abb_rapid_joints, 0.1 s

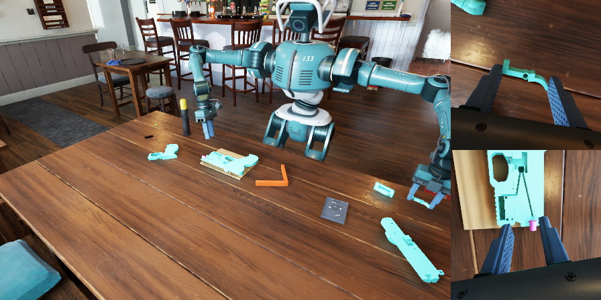R joints 102 53 -114 103 -81 60 -57, 480 -217 900, 11 24 -97, 97 20 16, 31. L joints 58 87 -78 75 -81 74 -14, 348 596 826, -4 -10 -99, 0 99 -10, 55. Torso joints 374. Base. Camera 1281 476 1443, -69 -52 -51, -59 81 -3
T_ROB_R: MoveAbsJ [101.8,53.0,-114.3,102.7,-81.0,59.6,-56.8], vmax, fine, tool0;
T_ROB_R: g_MoveTo 31.4;
T_ROB_L: MoveAbsJ [57.8,86.6,-77.7,75.0,-81.0,73.9,-14.3], vmax, fine, tool0;
T_ROB_L: g_MoveTo 54.5;
Set_torso [374.0];
Set_base [0.0,0.0,0.0];

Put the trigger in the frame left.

T_ROB_R: MoveAbsJ [101.6,57.3,-111.3,107.8,-78.9,55.9,-62.9], vmax, fine, tool0;
T_ROB_L: MoveAbsJ [58.8,86.1,-75.8,78.2,-76.3,79.7,-5.8], vmax, fine, tool0;
T_ROB_L: g_MoveTo 50.8;
